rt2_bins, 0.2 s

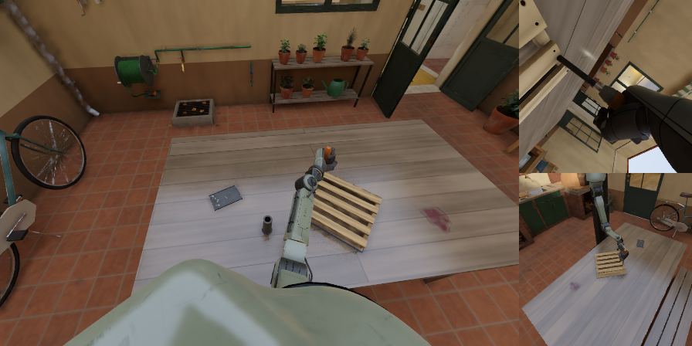R 772 303 197, 91 -42 -3, 42 91 -5, 0, tips 44 76 123, 27 49 78, 7 48 78, -14 45 71. Base. Head 50 50. Camera 79 59 845, 41 49 -77, 76 -64 0

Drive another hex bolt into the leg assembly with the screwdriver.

0 127 129 130 128 128 128 255 128 128 128 128 128 128 128 128 128 128 128 128 128 128 128 128 128
